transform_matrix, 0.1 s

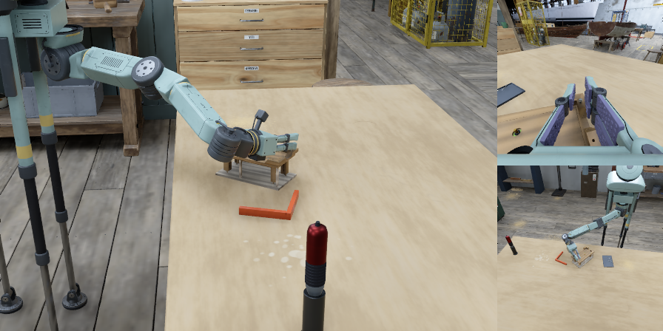R 890 -347 118, 72 65 -23, 67 -74 0, 16. Base. Camera 704 -1945 760, 4 91 -41, 100 -5 0
matrix: 0.170 0.672 0.721 0.890 0.158 -0.740 0.653 -0.347 0.973 0.003 -0.232 0.118; gripper: 0.016
base: 0.000 0.000 0.000

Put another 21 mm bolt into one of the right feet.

matrix: 0.171 0.673 0.720 0.887 0.158 -0.740 0.654 -0.349 0.973 0.003 -0.233 0.131
